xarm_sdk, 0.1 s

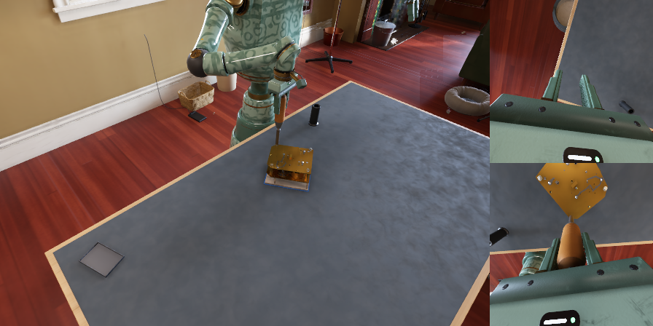R 414 -312 269, -1 1 -100, 13 -99 -1, 37. L 484 438 442, 30 14 -94, 10 -99 -12, 33. Base. Camera 1026 -1047 866, -54 50 -68, 68 74 0
right.set_servo_cartesian([414.4, -311.8, 268.6, -179.3, 0.5, 7.8])
right.set_gripper_position(284)
left.set_servo_cartesian([484.3, 437.7, 442.1, -173.0, -18.2, 3.3])
left.set_gripper_position(252)
base.move(0.0, 0.0, 0.0)

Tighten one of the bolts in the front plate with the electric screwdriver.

right.set_servo_cartesian([414.0, -312.4, 265.1, -179.4, 0.3, 7.7])
right.set_gripper_position(206)
left.set_servo_cartesian([485.0, 437.7, 442.0, -173.0, -18.2, 3.3])
base.move(0.0, 0.1, 0.0)
